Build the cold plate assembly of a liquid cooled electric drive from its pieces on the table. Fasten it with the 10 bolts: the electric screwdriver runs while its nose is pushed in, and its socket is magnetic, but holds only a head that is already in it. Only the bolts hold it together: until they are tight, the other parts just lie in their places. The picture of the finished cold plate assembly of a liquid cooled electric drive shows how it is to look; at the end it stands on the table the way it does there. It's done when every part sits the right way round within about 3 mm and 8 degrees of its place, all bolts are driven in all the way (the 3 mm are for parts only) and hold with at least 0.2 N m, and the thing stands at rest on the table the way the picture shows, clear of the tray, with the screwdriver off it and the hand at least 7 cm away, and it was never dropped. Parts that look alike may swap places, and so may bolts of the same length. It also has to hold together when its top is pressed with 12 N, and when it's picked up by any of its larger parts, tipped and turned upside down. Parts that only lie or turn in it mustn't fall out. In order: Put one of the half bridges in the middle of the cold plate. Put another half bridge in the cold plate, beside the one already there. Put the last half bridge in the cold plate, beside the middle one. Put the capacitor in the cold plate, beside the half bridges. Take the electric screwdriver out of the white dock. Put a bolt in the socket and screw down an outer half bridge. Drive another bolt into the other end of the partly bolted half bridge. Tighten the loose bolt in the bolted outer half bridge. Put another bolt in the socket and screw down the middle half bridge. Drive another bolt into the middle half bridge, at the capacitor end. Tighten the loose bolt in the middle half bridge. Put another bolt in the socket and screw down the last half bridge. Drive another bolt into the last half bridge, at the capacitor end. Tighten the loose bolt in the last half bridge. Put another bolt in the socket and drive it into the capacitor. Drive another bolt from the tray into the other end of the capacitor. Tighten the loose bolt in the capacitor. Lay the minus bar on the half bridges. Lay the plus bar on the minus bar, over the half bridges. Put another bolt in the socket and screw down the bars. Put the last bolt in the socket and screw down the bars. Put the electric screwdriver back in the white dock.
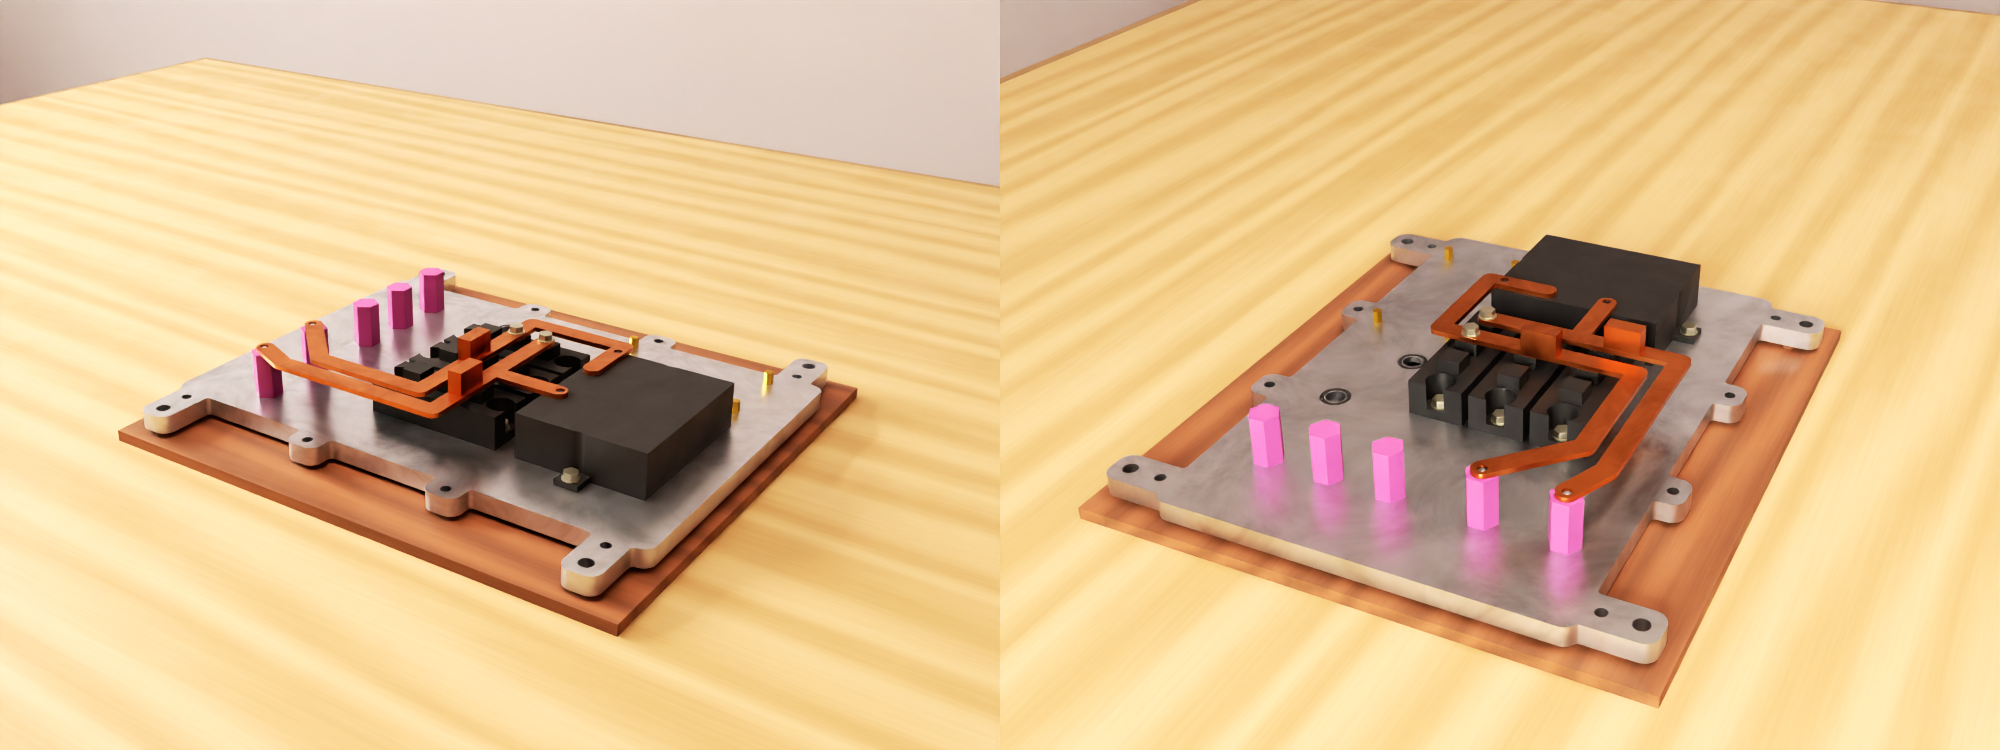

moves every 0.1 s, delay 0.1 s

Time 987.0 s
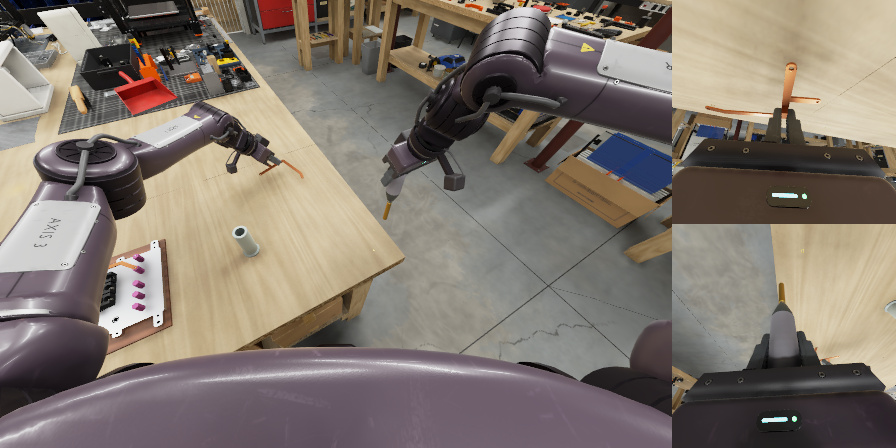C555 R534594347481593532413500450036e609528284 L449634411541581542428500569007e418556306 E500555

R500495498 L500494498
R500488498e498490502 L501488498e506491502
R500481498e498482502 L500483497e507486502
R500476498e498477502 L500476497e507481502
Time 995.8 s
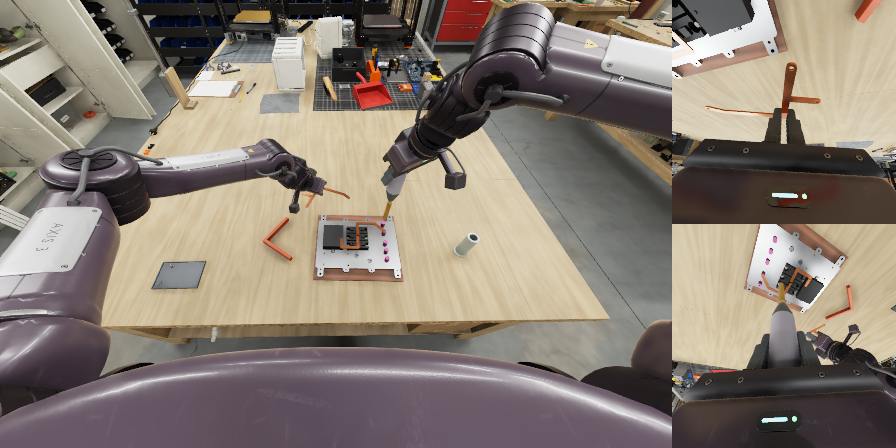C555 R534593347481593532413500450036e608527284 L489647385518583553405500532007e420559306 E500555

L540515472501487500500
L541515471501487500500
L539516471501488500500e541520502
L536515474502489499500
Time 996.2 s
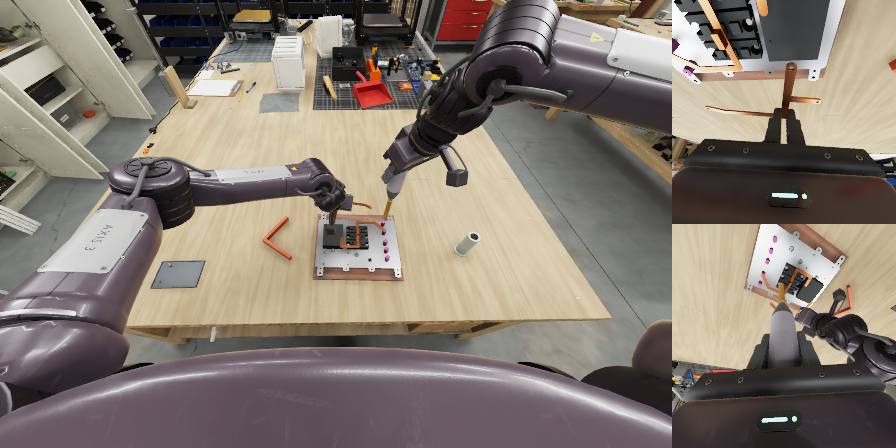C555 R534592347481593532413500450036e608527284 L507655373507582557401499513007e435567308 E500555

L528515480502491499500
L519515485501494500500
L509513492501497500500
L502511497e511505498
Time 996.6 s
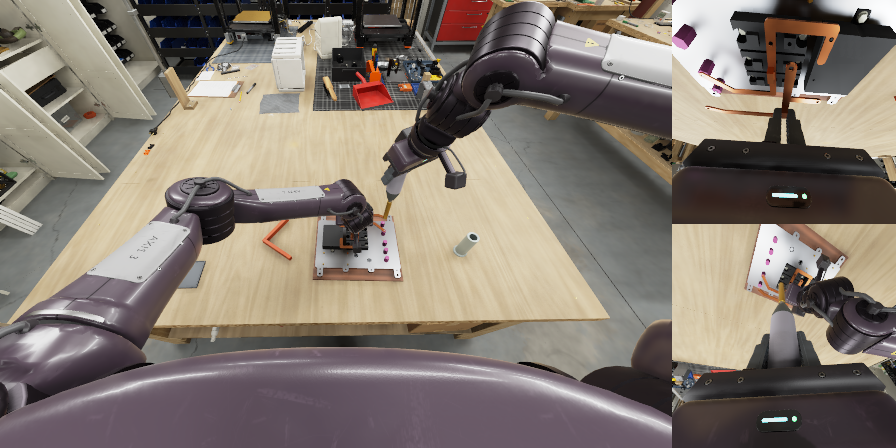C555 R533593347481593532413500450036e608527284 L516662367501581559400499503007e446575306 E500555

L499506498
L499501499500500499500
hold
hold
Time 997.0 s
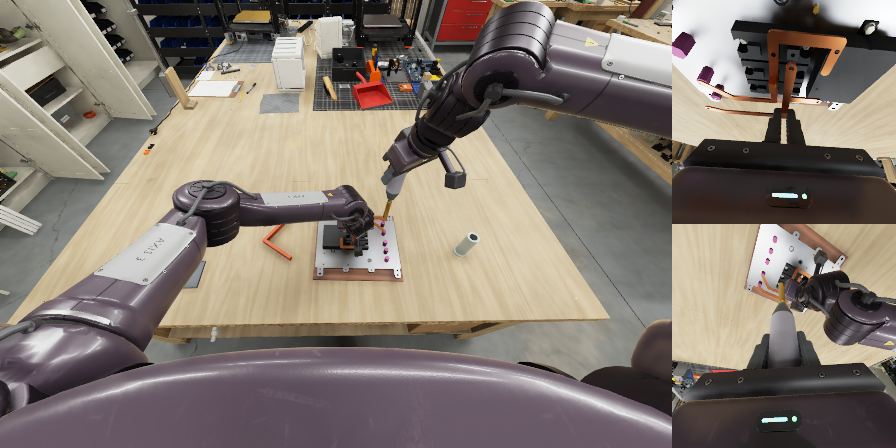C555 R534593347481593532413500450036e608527284 L516664367502581559400500503007e447575306 E500555

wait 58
L499500499500499500500
L499502499
L499504499
L498507500
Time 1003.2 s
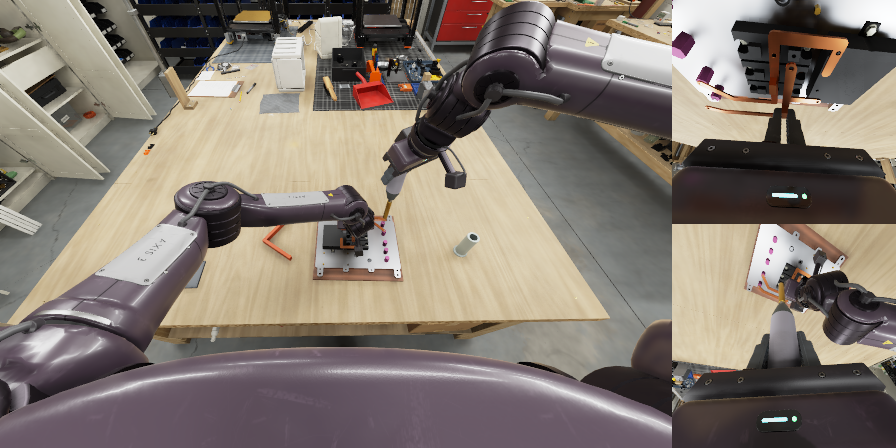C555 R534593347481593532413500450036e608527284 L516665367501581559400500502007e448576306 E500555

L498507500
L499505499500500500500
L499502499
hold
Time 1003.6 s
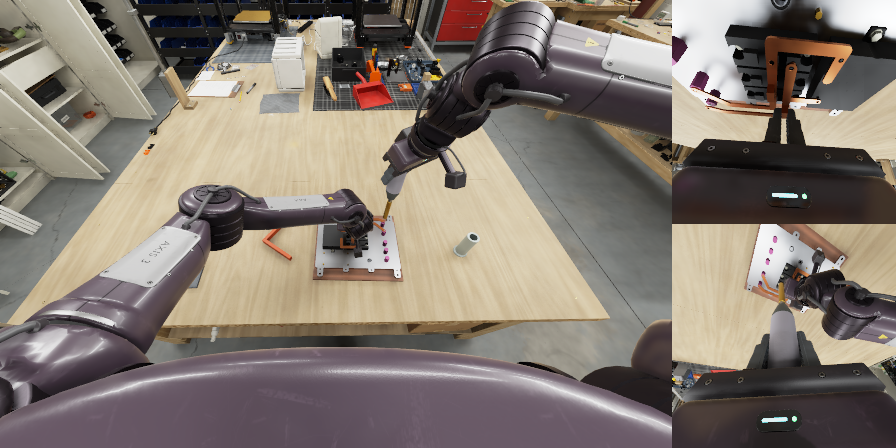C555 R534593347481593532413500450036e608527284 L516668367501581559400500502007e448577305 E500555

L499500499
hold
hold
L499499498
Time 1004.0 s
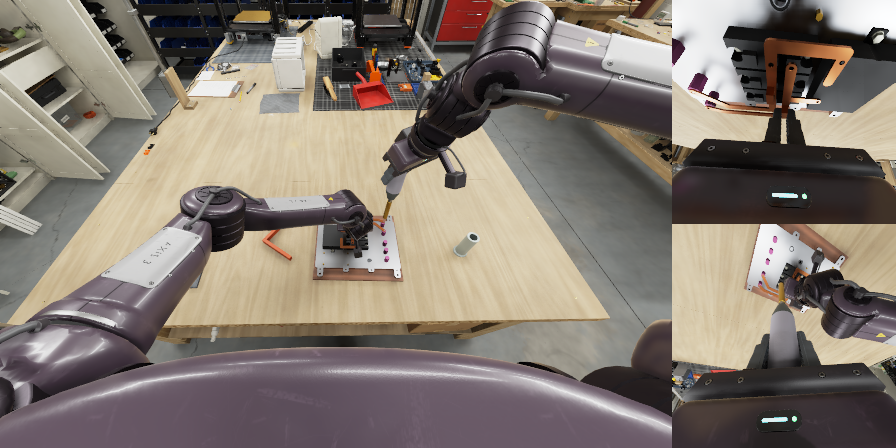C555 R534593347481593532413500450036e608527284 L516669367501581559400500502007e448577305 E500555

L499500498
L499500497
L500500497
L501500498
L501500499
L500500499
hold
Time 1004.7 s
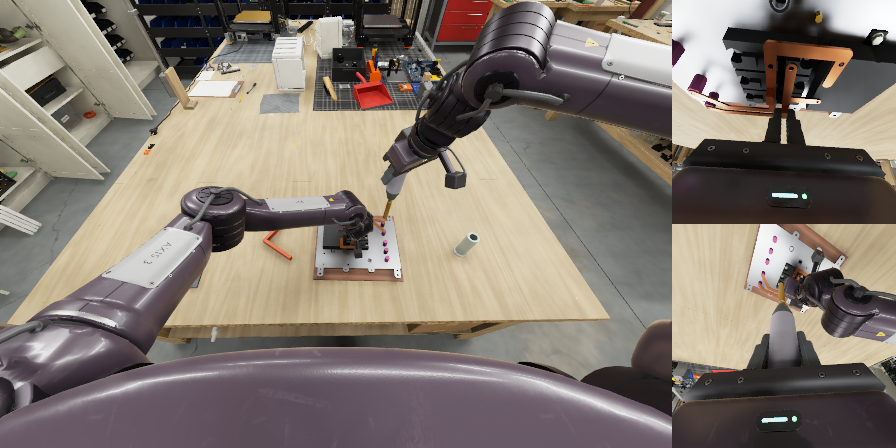C555 R534593347481593532413500450036e608527284 L516669367501581559400500502007e449578305 E500555

hold
hold
hold
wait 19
L500500498
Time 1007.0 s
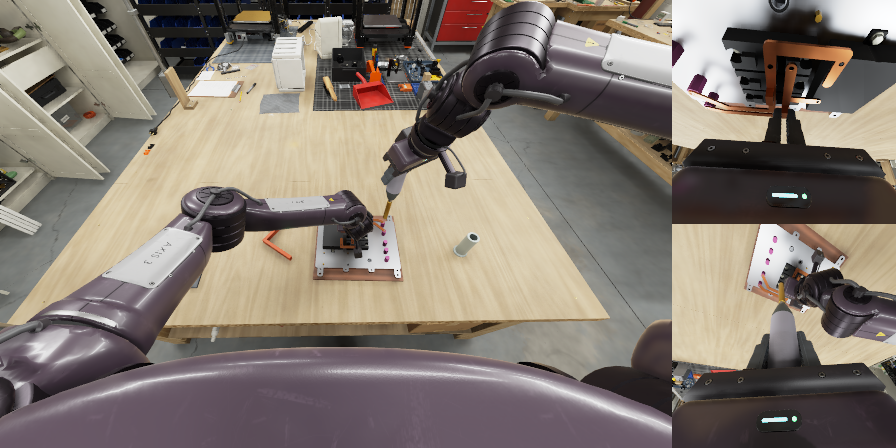C555 R534593347481593532413500450036e608527284 L516669367501581559400499502007e449578305 E500555

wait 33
L500500498500500500514
L500500498500500500513
hold
L499499499
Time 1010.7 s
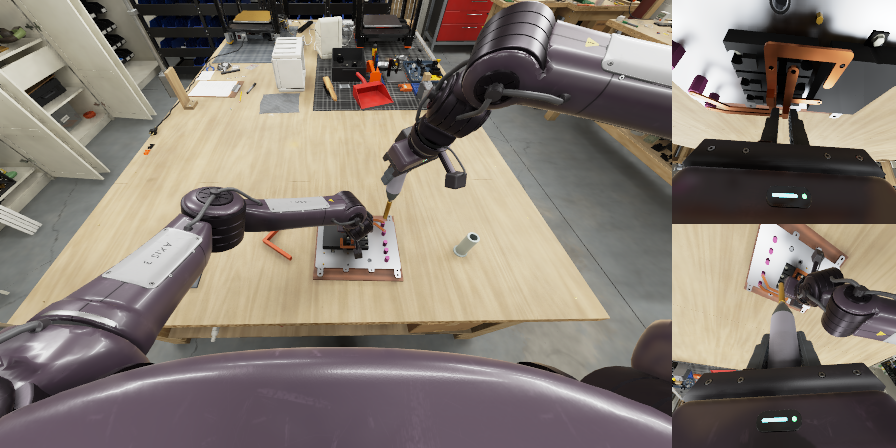C555 R534593347481593532413500450036e608527284 L516669367501581559400499502021e448578305 E500555

hold
hold
hold
hold
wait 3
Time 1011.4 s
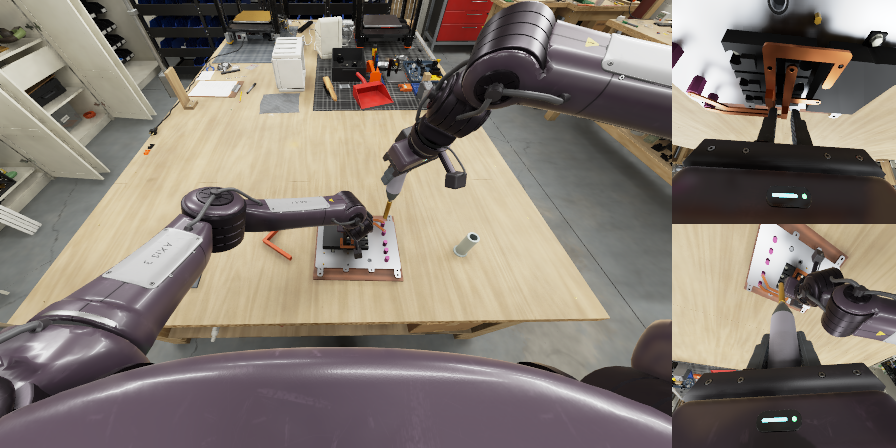C555 R534593347481593532413500450036e608527284 L516669367500581559400499502020e449578305 E500555

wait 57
R501498498 L500498499
R505498498 L500497498
R514498498 L500491494
R525499498 L499481488e494492503
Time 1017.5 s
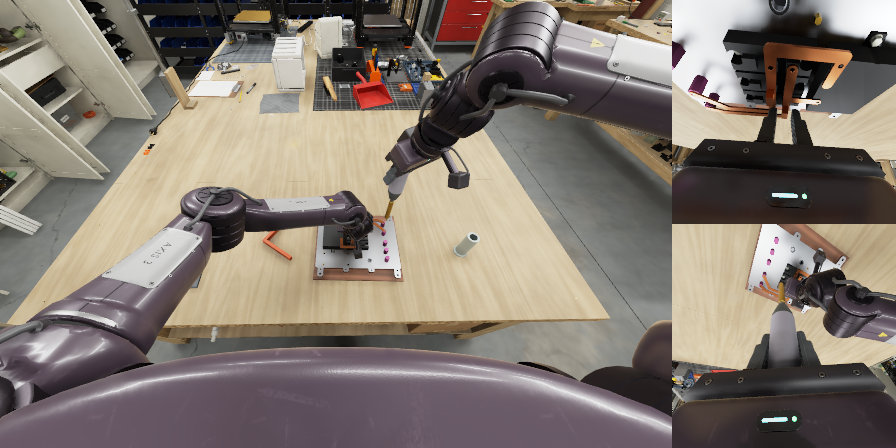C555 R537593347481593532413500450036e610528282 L516668366501581559400500502020e448577305 E500555

R530499498 L498473486
R530498499 L499468486
R525498499 L499472490
R516498499 L498481496
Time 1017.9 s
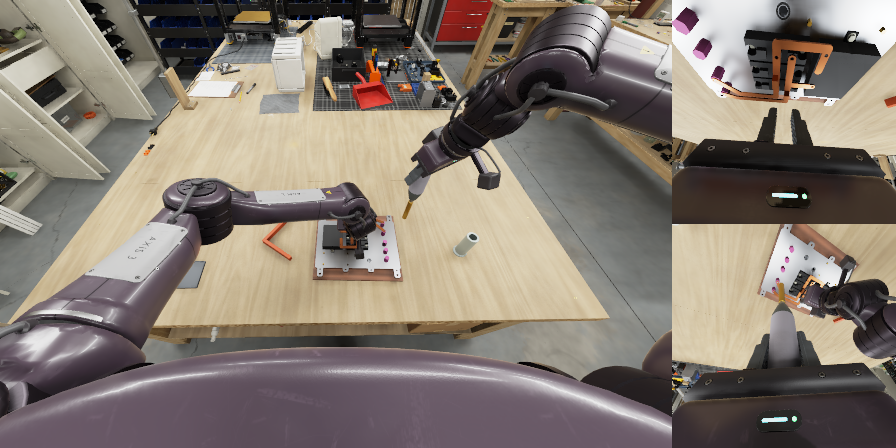C555 R550593347481593532413500450036e617532275 L516656361501580559400500502020e443574307 E500555

R507498499 L498490499
R502498499
hold
hold
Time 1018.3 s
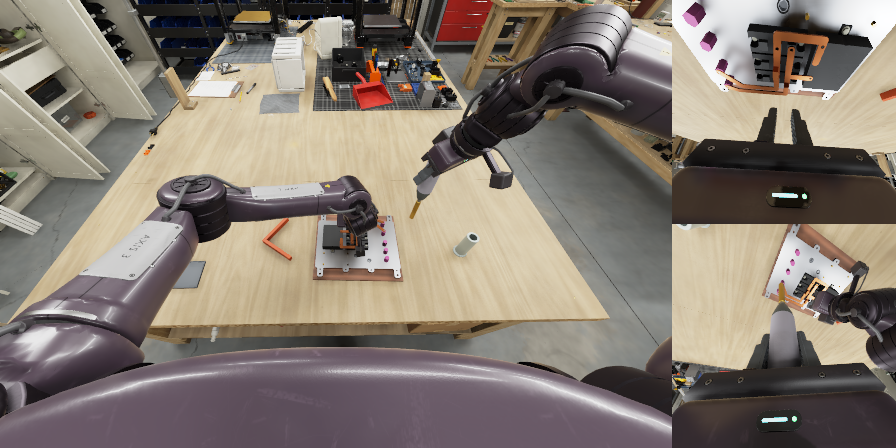C555 R552593347481593532413500450036e618532273 L516653361501581559400500502020e443573307 E500555

hold
hold
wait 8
B500506501
B499519501
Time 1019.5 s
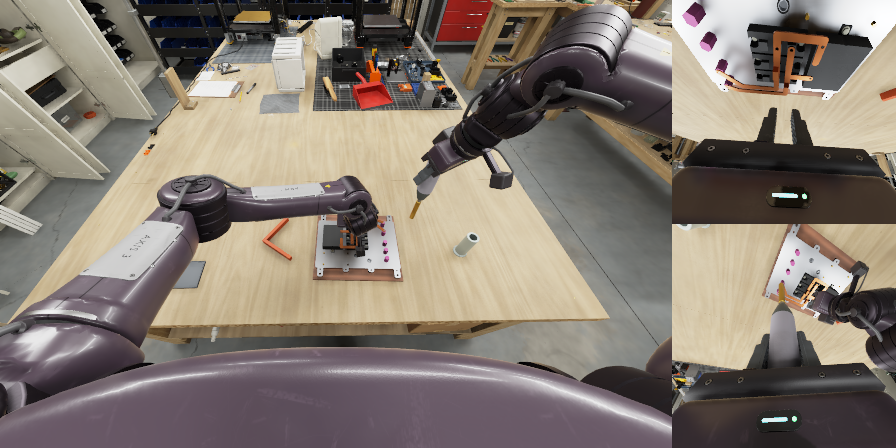C555 R552594347481593532413500450036e617532273 L515654361501581559400499502020e442573307 E500555

B499534501
B498545502
B498552504
B498552504
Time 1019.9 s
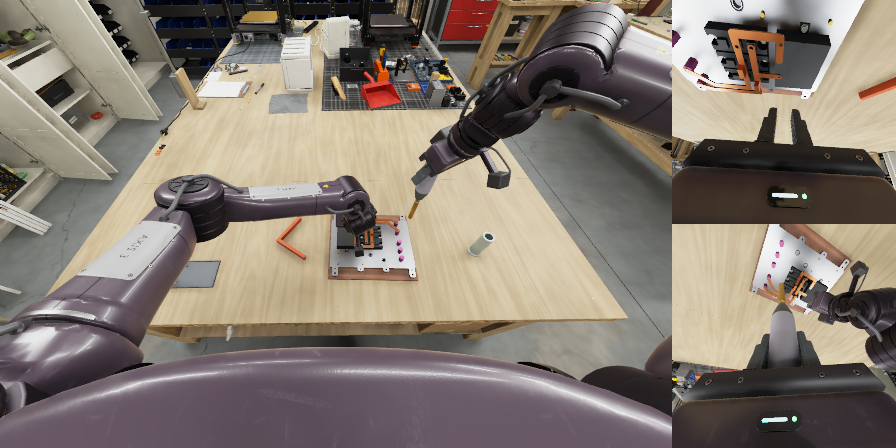C555 R551593347481593532413500450036e617532274 L514654361501581559400500502020e441573307 E500555

B498546502
B498534501
B499519501
hold
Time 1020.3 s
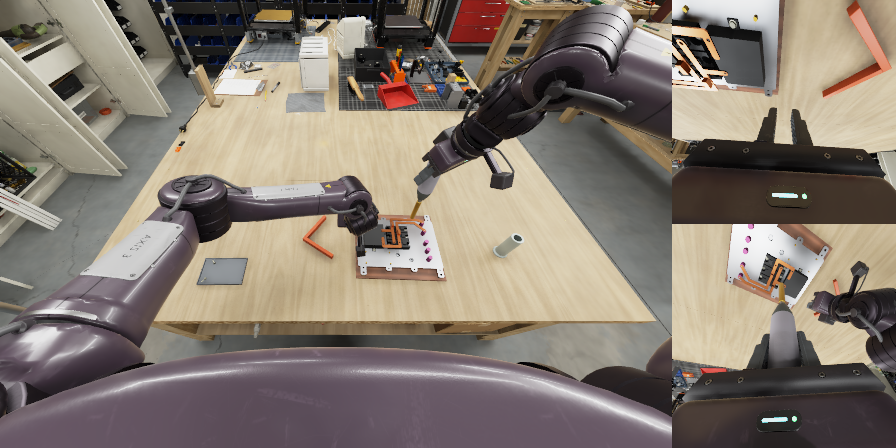C555 R553593347482593532413500450036e621532273 L517653361501581559400500502020e446573307 E500555

hold
hold
hold
hold
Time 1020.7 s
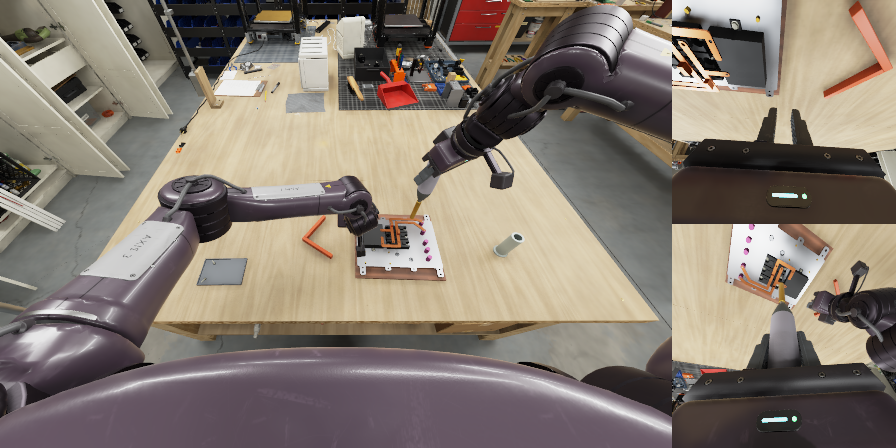C555 R552594347481593532413499450036e617532273 L515654361501581559400499502020e442573307 E500555

hold
hold
hold
hold
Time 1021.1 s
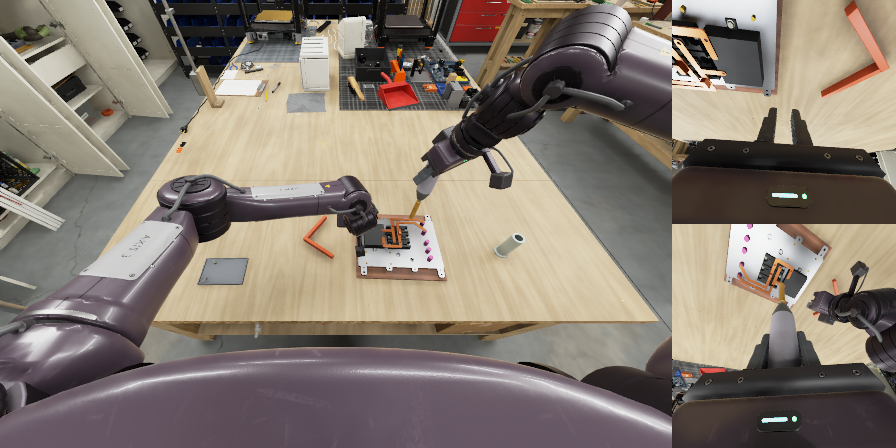C555 R552593347481593532413500450036e618532273 L516654361501581559400500502020e443573307 E500555

hold
hold
hold
hold
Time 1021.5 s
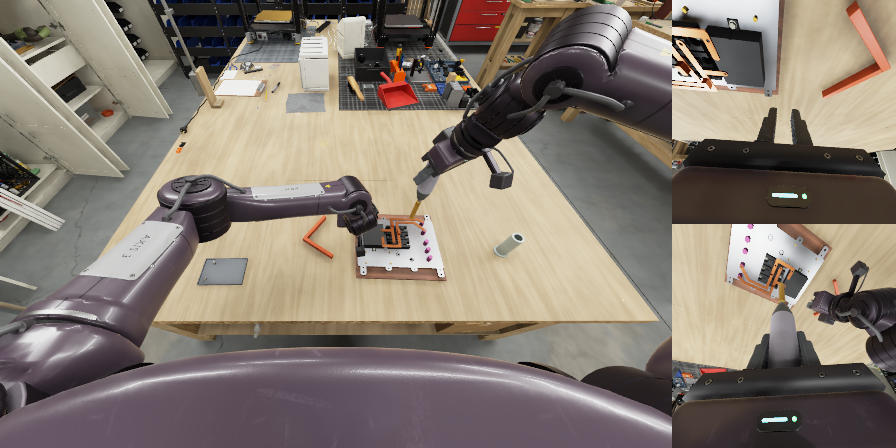C555 R552593347481593532413500450036e618532273 L516654361501581559400500502020e443573307 E500555

hold
hold
hold
hold
hold
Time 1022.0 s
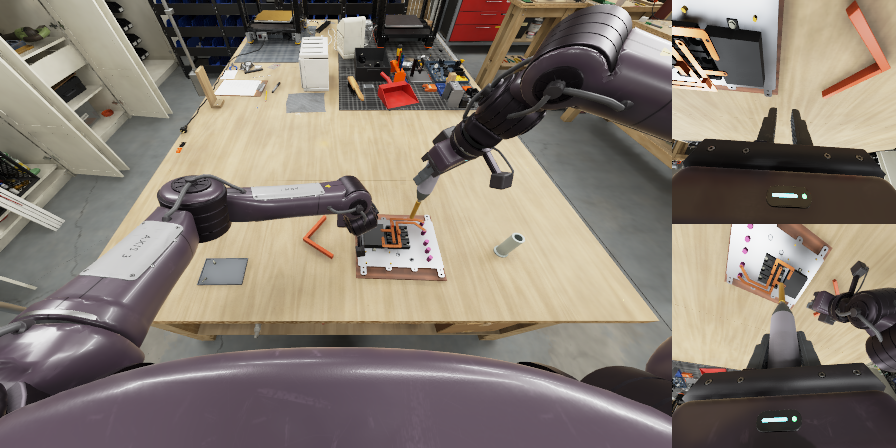C555 R552593347481593532413500450036e618532273 L516654361501581559400500502020e443573307 E500555

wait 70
L498499499500500500489
L495499498
L490500496498501501500
L478502491495502502500
L466505487493503504500
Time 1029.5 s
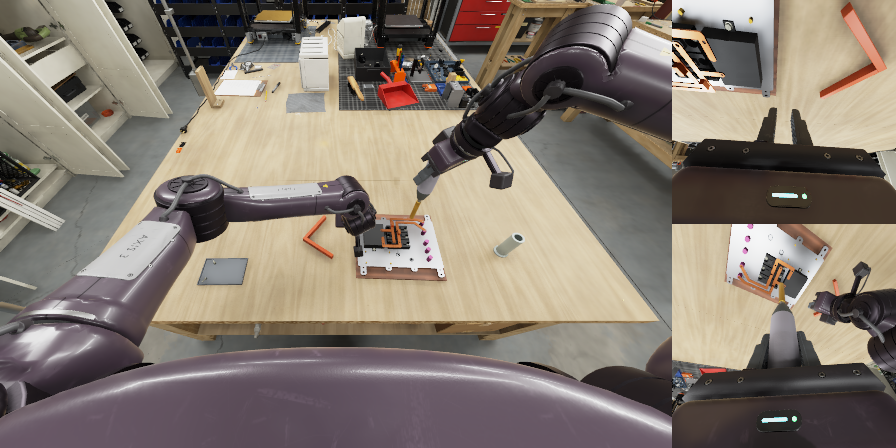C555 R552593347481593532413500450036e618532273 L513654360500582557400498503020e438573307 E500555

L457506485491503505500e471495498
R497498498 L454506484490504505500
R495500499500500501500 L452505484490505505500
R490504499501499504500 L451505484489505504500e467493492
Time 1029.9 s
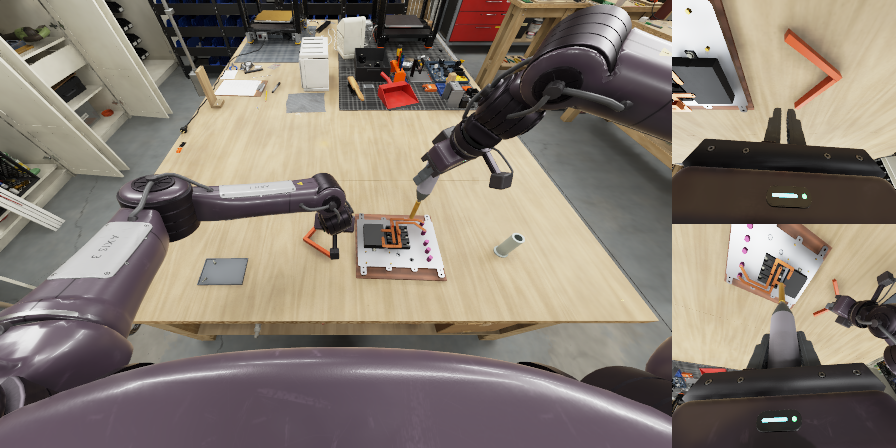C555 R552594347481593532413500450036e618532273 L494657354497589546401492510008e424571305 E500555

R480512500502498509500 L451506484489504504500
R470519500502497514500 L452507484489504505500
R459524500502496518500 L450506482489505505500
R451527500502496521500 L449504481489505504500e470492486
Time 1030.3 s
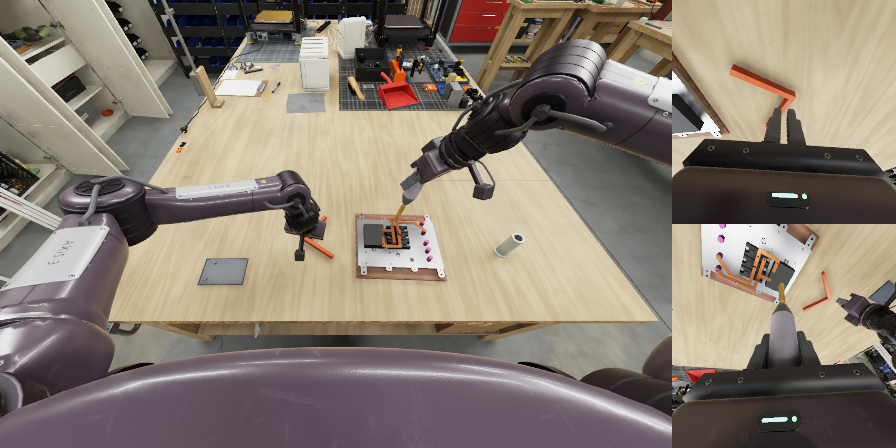C555 R542601348465587533416487447036e620540273 L472660347493595530403487518008e409568300 E500555

R450528499502496521500 L449505481488505504500
R451528498502495521500e496523510 L450506482489505503500
R451529499502495522500 L452507483489505503500
R453529500502496522500 L452507483489505503500
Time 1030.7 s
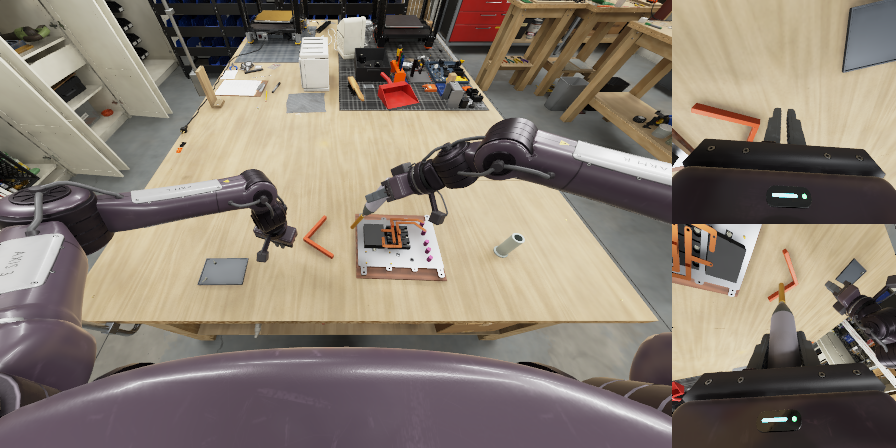C555 R520615348437571532429463441036e618552277 L450663339490598515405486529008e398566293 E500555

R460526501502496519500 L452507483489505502500
R468519501502496515500 L451505483489505502500
R479511500501498509500e489515512 L450505482488505502500
R489505499500499505500 L450505482488506502500e491496493
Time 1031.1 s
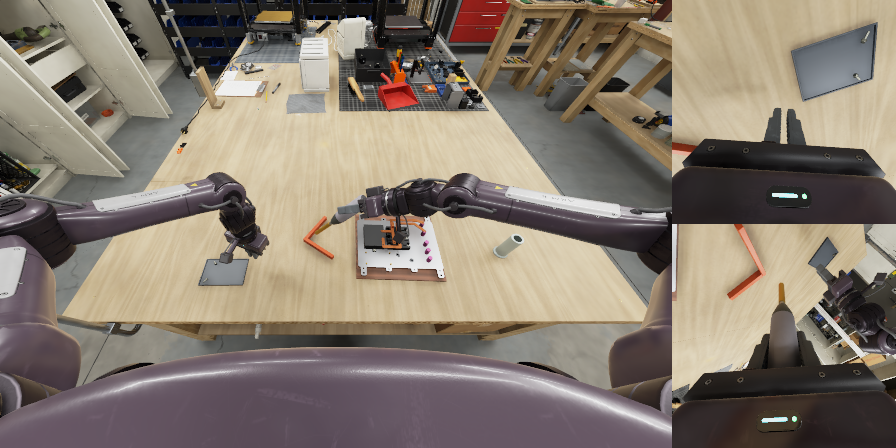C555 R504626349419551529443447436036e614562283 L428666332487599498408489538008e390565286 E500555

L451504482488506502500
R499498499 L454503484489505502500
L455505482489504501500
R501499499500500501500 L457505484490504501500e500497501
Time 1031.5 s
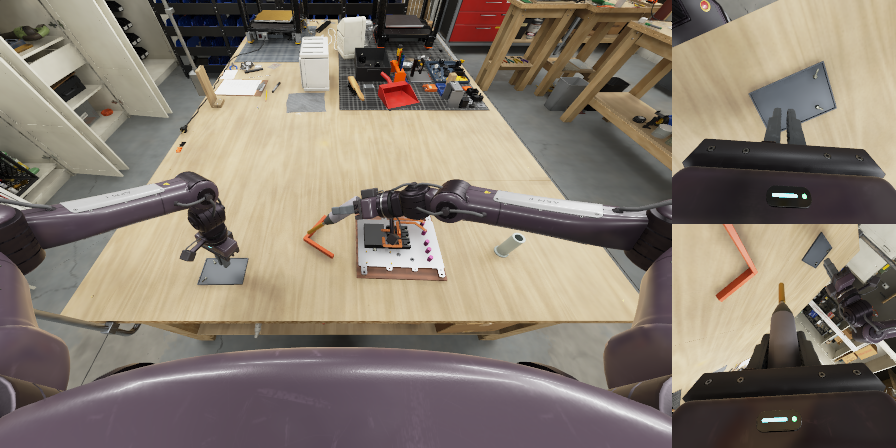C555 R502626349418549529445446436036e613561284 L407668325484597481412495548008e387562283 E500555

L466506486492504501500
L476507491495503501500e506500507
L487510494497501501500
L495511497
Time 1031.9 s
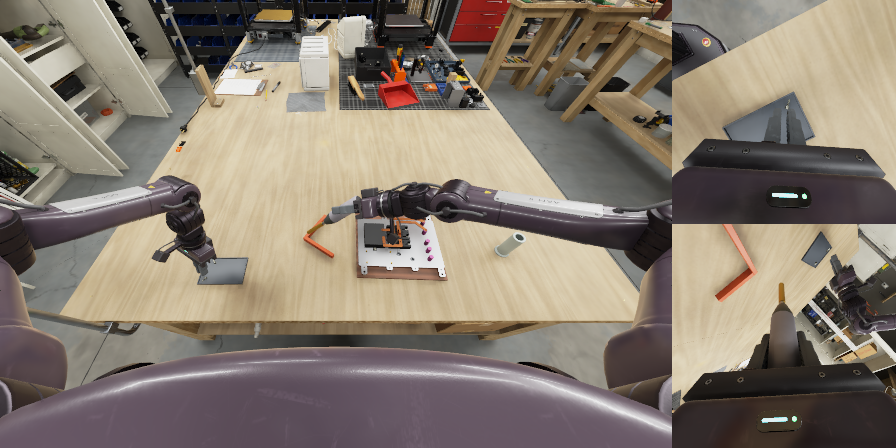C555 R502626349417549529446446436036e613562284 L393671320482594472415500552008e388562284 E500555

L500507498
L501502499500500500500
hold
hold
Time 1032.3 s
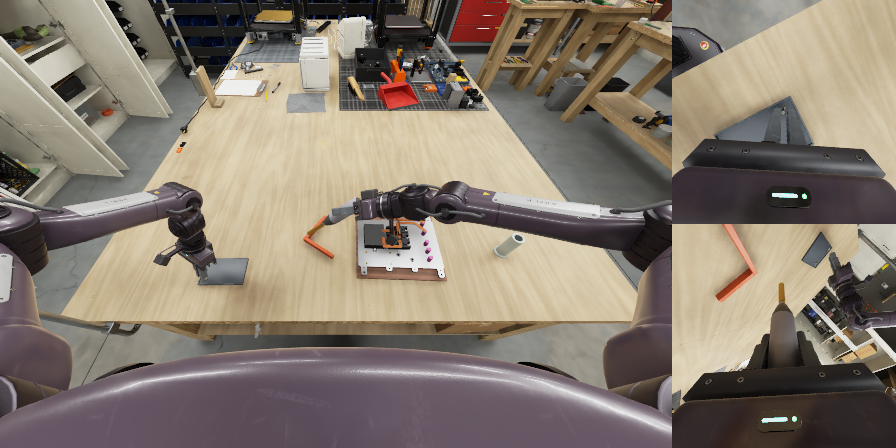C555 R502626349417549529446446436036e613562283 L392675319482594471415500552008e389563284 E500555

L501499499
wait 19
L501499499501501500506
L501500498503503498500
L500502498507505494500
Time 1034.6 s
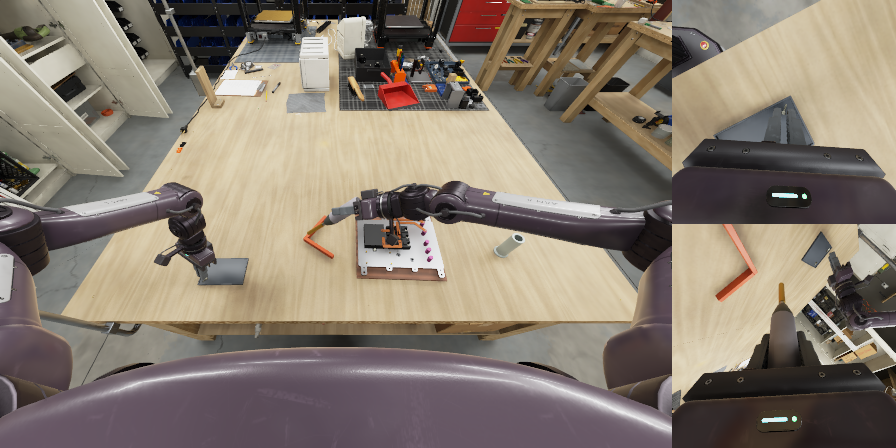C555 R502626349417549529446446436036e613562283 L393675319482594472415500553008e387563283 E500555

R500498498 L498506498514511488500
L498507497518515485500
L499505497516512489500
L501504499510507494500
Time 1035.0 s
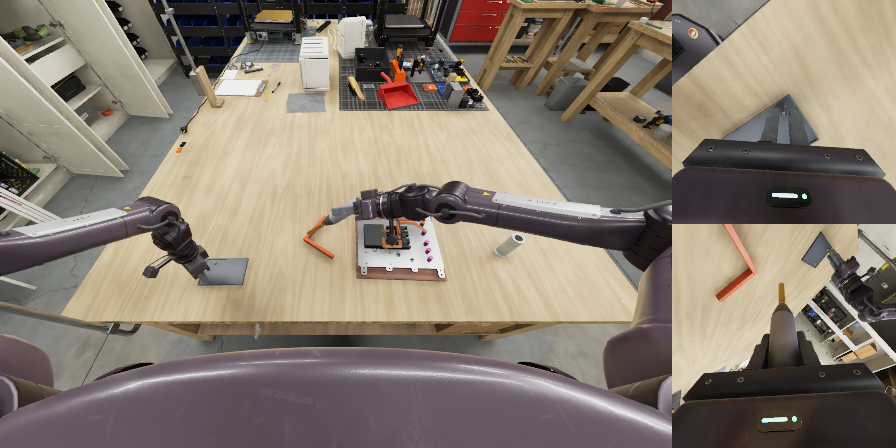C555 R502626349417549529446446436036e613562284 L392678319496600494426501567014e377560267 E500555

L502504500504503497500
L501504500
L500503500
L501502499
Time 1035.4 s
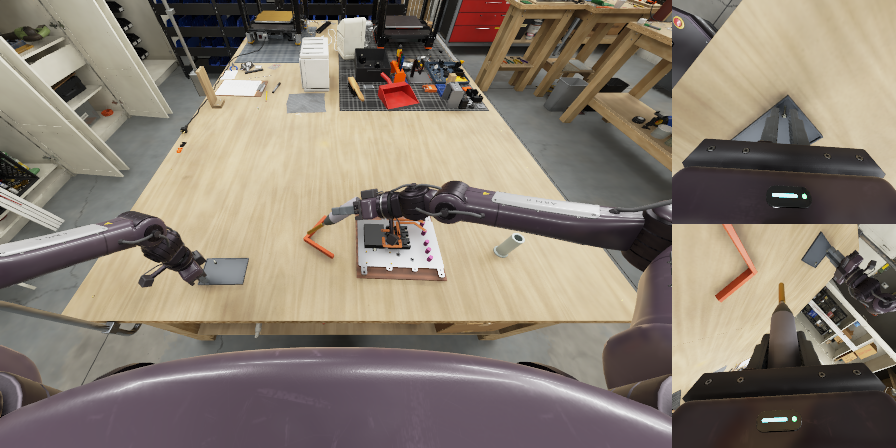C555 R502627350418549529446445436036e613562284 L392680319500600500429500570014e376561265 E500555

L501501498
L500500498501500500486
hold
hold
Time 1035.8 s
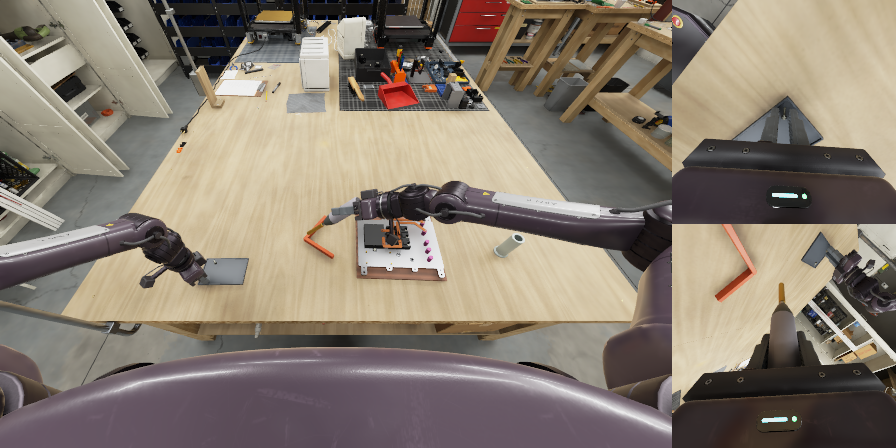C555 R502626349418549529446446436036e613562284 L392681319500600500429500570014e376561265 E500555

hold
hold
L501499499
hold
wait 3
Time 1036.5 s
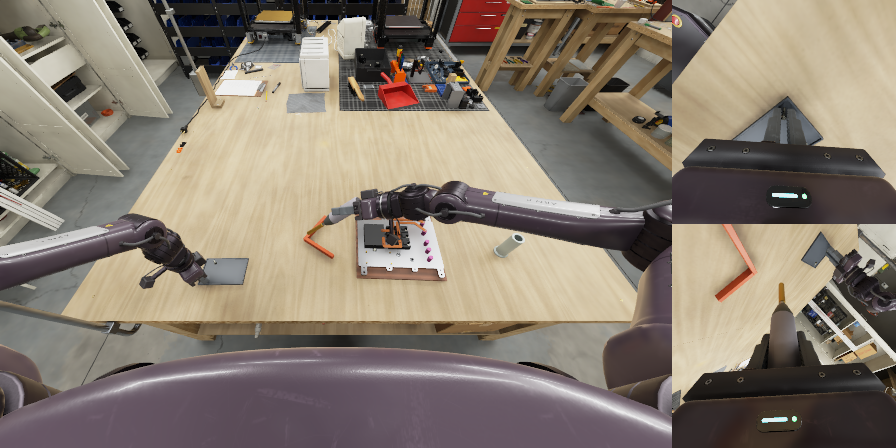C555 R502626349418549529446446436036e613562284 L392681319500600500429500570008e376561265 E500555

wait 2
L501499499
hold
L502498500
L503498502
L504498504
L505498504
L506498503
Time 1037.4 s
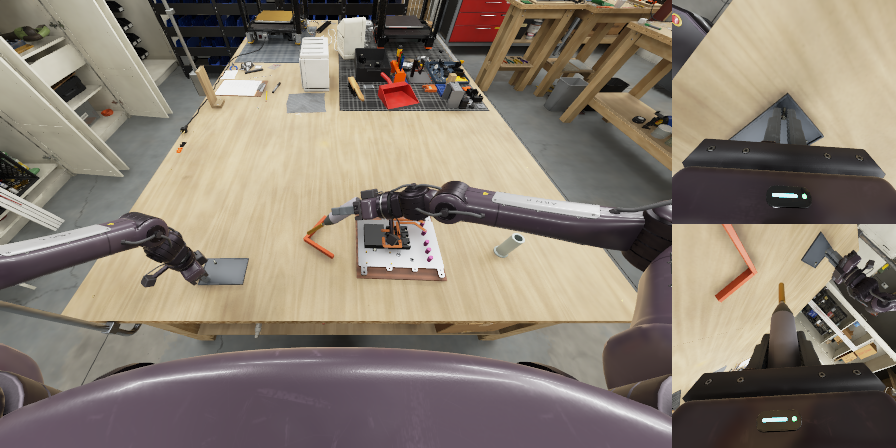C555 R502626349418549529446446436036e613562284 L393680320501600500429500570008e377561267 E500555

L505498503
L505499503
L505499504
L505500503
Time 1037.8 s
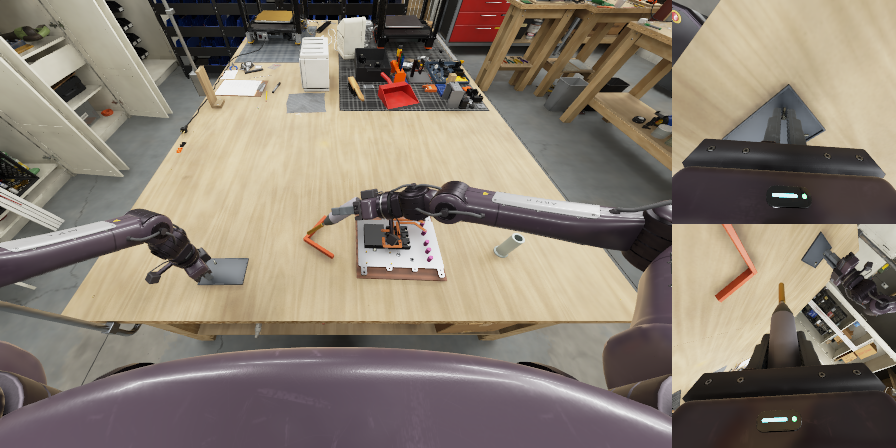C555 R502626349417549529446446436036e613562284 L395680322500600500429500570008e378562269 E500555

L503500501
L501500499500500500514
L501500499500500500506
hold
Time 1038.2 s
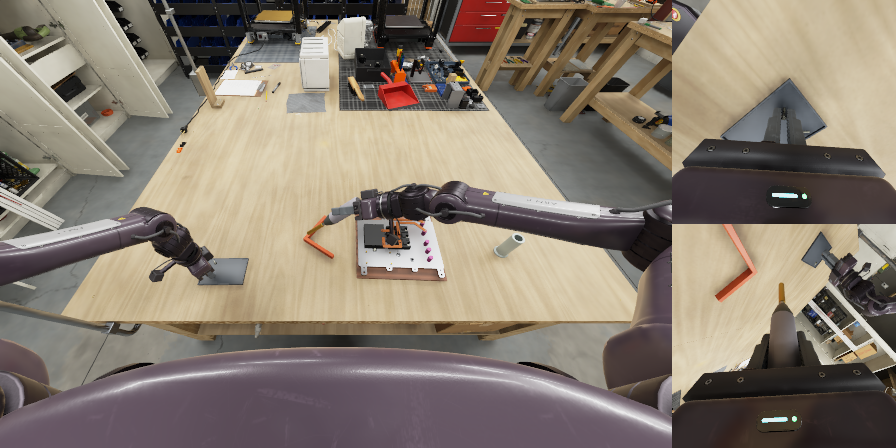C555 R502626349417549529446446436036e613562284 L396681323500600500429500570008e378562269 E500555

hold
hold
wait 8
L501499499500500500495
L501497499
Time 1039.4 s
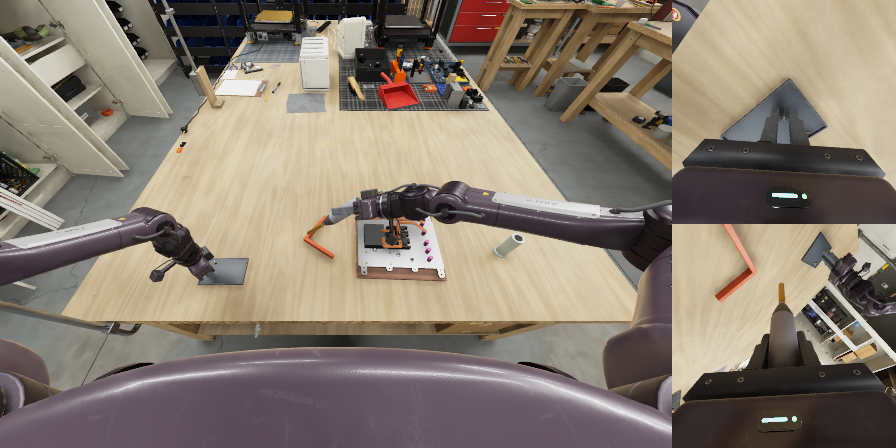C555 R502626349417549529446446436036e613562284 L396681323501600500429500570014e378562269 E500555

L501495499499499501500
L501492499496497504500
L501489500492493506500
L502488501486489510500
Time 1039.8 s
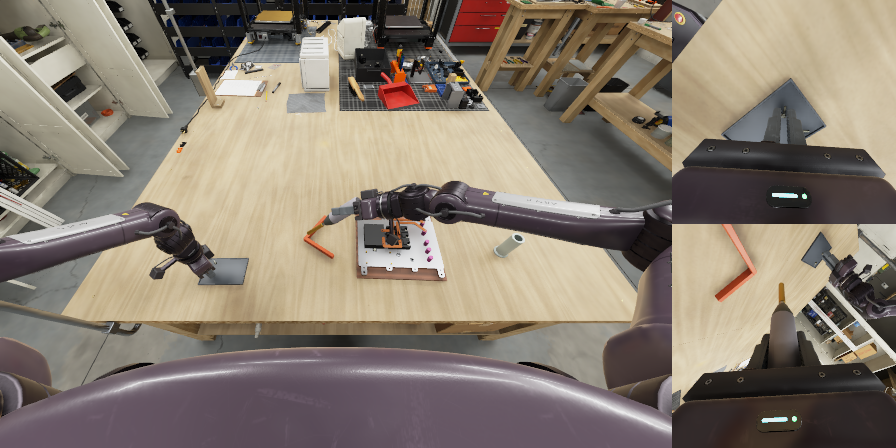C555 R502626349418549529446446436036e613562284 L396678323496600494425501566009e380562273 E500555

L502489501482486513500
L503492501486489512500e533506539
L503495499492493508500
hold
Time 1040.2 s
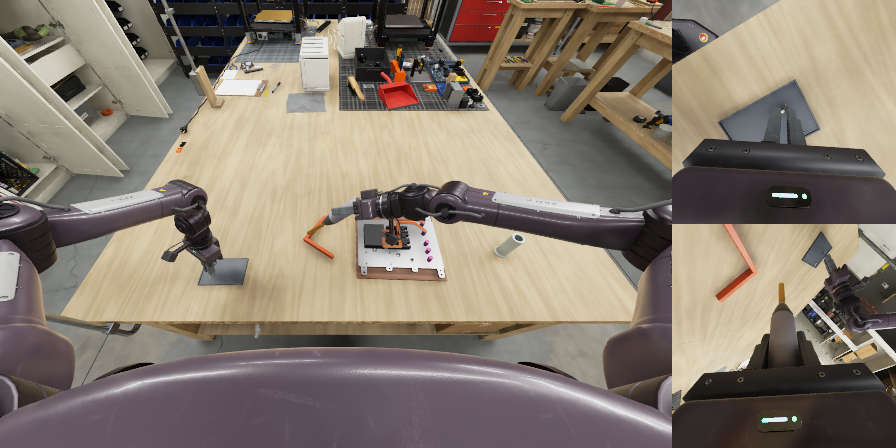C556 R502627349417549528446445436036e613562283 L397675324483594472415500553009e391564287 E500555

L500498497499499501500
hold
hold
hold
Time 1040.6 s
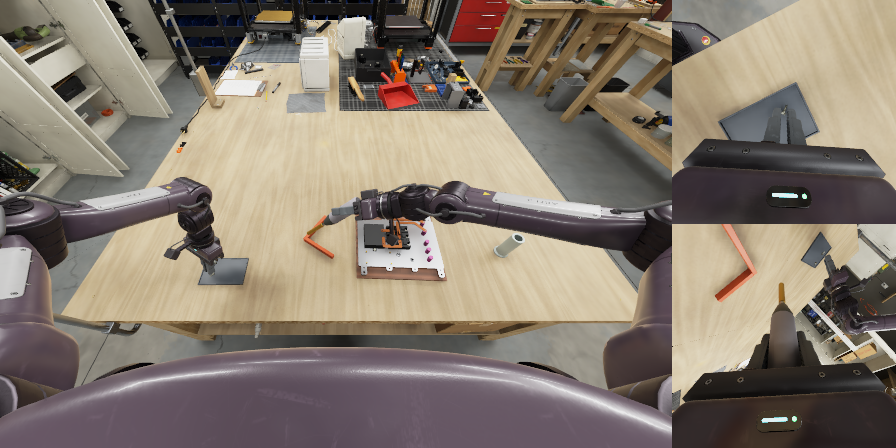C555 R502626349418549529446446436036e613562284 L397674324482594471414500552009e392564288 E500555

hold
hold
hold
hold
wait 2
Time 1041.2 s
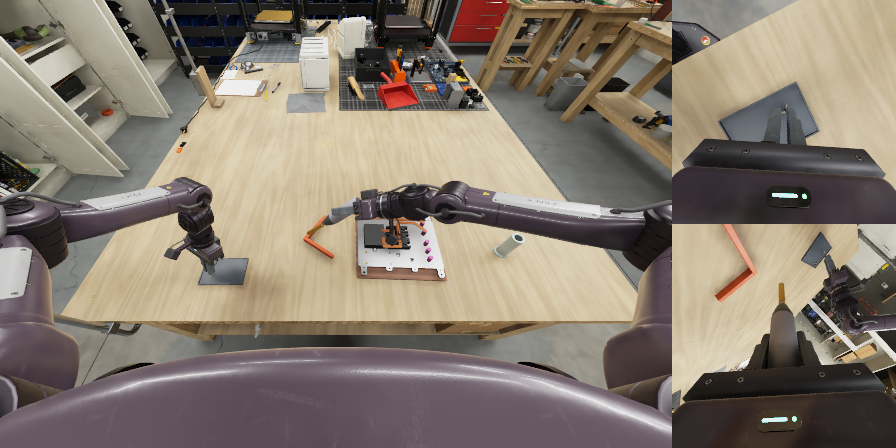C555 R502626349417549529446446436036e613562283 L397674324482594471414500552009e392564288 E500555

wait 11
L500500499501502499500
L499501498502503497500
L498503497506507494500
L497506496511513490500
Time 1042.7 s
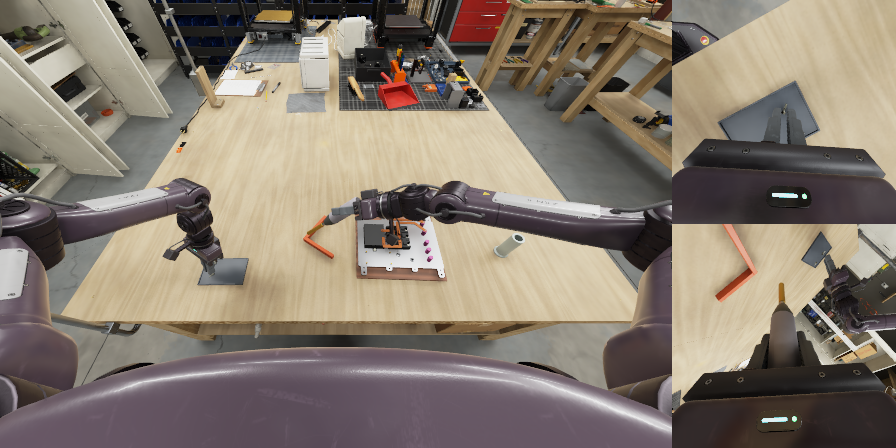C555 R502626349417549528446445436036e613562283 L396675323484595474417501555009e388563284 E500555

L496507494513516488500
L496507494514516489500
L497506496512512492500
L499505498507507495500
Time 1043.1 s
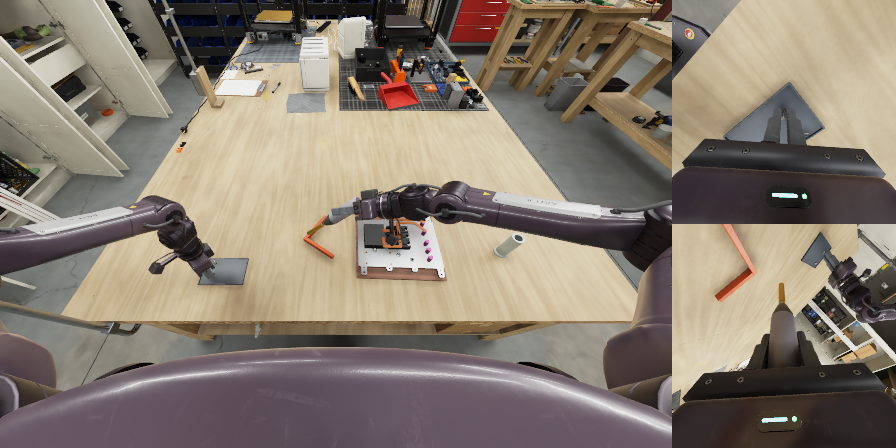C555 R502626349418549529446446436036e613562284 L395679322497600495432501573009e378561270 E500555

L501505499503504497500
L501505499
L501503499501500500500
L501502499501500500492
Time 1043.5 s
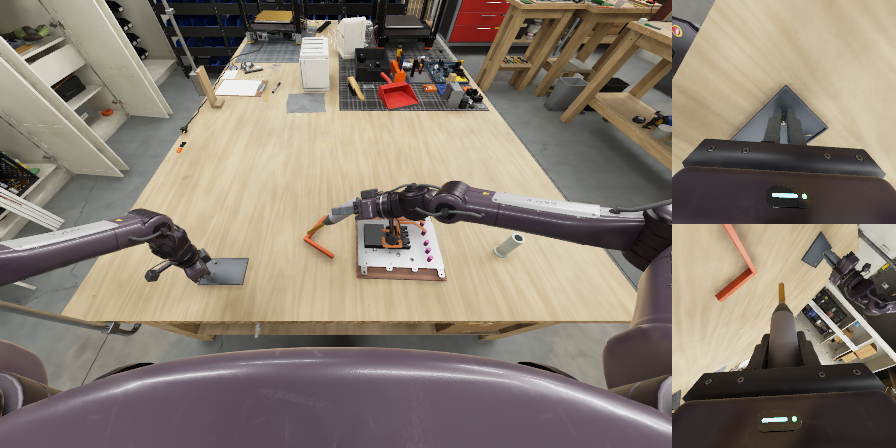C555 R502626349418549529446445436036e613562284 L395681322500600500436500576009e378562268 E500555

hold
hold
hold
hold
